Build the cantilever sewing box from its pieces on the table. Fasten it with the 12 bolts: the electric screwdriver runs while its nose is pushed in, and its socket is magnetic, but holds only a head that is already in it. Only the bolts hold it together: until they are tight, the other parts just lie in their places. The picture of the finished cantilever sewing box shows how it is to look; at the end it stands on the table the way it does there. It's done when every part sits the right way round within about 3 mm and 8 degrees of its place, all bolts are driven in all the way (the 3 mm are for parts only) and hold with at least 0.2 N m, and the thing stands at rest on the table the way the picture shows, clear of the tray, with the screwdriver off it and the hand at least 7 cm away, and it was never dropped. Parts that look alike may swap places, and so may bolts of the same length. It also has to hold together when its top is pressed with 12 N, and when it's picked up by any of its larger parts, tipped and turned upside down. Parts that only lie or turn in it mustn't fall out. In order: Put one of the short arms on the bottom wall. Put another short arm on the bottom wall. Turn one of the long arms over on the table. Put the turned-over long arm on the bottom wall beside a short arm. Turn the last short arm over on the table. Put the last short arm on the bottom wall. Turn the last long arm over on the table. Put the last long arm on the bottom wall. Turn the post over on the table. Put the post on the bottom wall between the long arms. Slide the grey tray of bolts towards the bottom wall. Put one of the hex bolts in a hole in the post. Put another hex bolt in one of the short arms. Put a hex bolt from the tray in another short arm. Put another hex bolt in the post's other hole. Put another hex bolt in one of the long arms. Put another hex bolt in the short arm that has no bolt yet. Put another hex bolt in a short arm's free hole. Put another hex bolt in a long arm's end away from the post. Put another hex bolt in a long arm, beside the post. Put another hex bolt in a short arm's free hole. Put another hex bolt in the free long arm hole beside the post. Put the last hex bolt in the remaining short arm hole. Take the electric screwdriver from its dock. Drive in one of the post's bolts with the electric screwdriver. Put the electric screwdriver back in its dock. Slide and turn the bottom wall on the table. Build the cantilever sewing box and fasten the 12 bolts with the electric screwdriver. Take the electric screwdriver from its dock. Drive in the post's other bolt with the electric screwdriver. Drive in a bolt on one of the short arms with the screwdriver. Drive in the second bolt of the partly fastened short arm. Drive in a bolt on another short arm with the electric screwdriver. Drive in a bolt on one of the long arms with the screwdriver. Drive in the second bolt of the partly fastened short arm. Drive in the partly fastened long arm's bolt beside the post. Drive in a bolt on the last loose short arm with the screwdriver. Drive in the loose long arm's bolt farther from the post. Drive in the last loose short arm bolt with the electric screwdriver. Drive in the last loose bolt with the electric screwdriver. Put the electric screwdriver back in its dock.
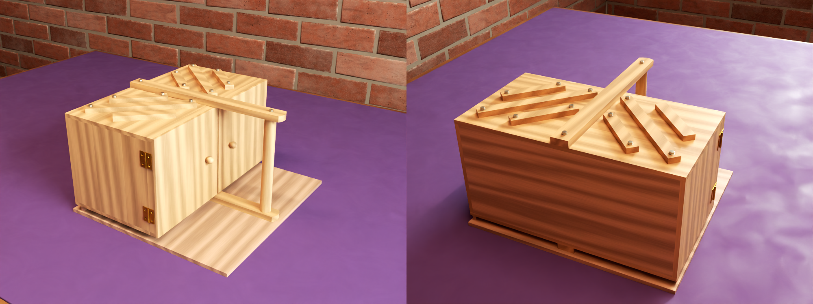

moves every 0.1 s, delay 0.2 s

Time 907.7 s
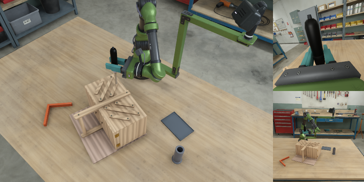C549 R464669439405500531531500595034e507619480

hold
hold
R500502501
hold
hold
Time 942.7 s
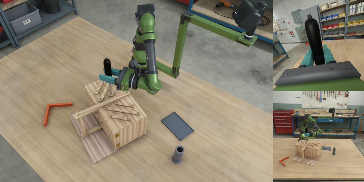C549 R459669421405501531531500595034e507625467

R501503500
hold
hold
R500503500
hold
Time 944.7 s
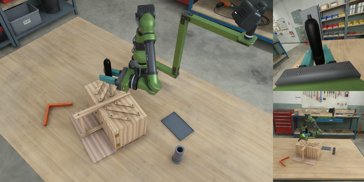C549 R459669421405500531531500595034e507625467

hold
R500503500
hold
hold
R501503500
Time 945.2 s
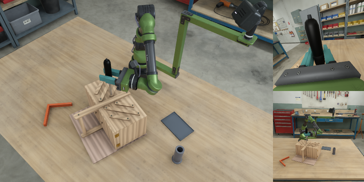C549 R459669421405501531531500595034e507625467

hold
R500504500
hold
hold
hold
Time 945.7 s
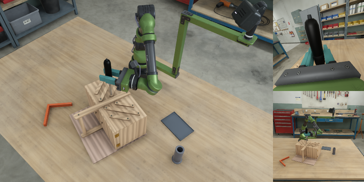C549 R459669421405500531531500595034e507625467

hold
hold
hold
R500504500
hold
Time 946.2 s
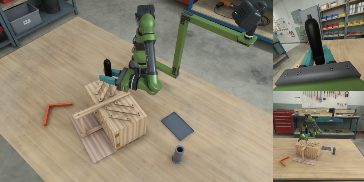C549 R459670421405501531531500595034e506625467

hold
hold
hold
hold
hold
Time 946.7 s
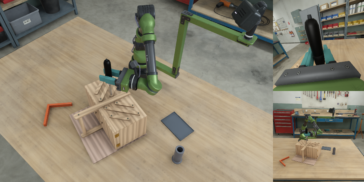C549 R459670421405501531531500595034e506625467

hold
hold
hold
hold
R500504500
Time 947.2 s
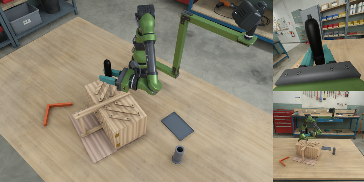C549 R459670421405501531531500595034e506625467

hold
hold
hold
hold
hold
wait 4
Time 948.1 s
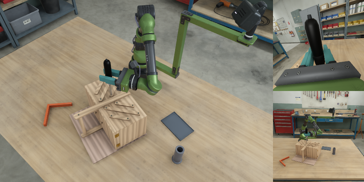C549 R459670421405501531531500595034e506625467

hold
hold
hold
hold
R501501500
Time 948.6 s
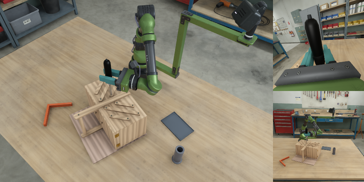C549 R459670421405501531531500595034e506625467

R501498500
R500494500
R500491500
R500489499
R500490500
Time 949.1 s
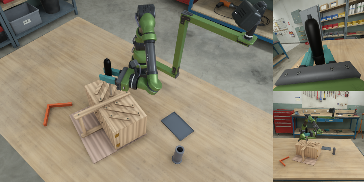C549 R459668421405500531531501595034e507625467

R500494500
hold
hold
hold
hold
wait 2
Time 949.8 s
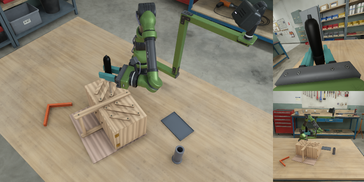C549 R459665421405500531531501595034e507624469

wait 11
R498499499
R494499496
R489499493
R483498490
R480498488
R481499487
R484500489
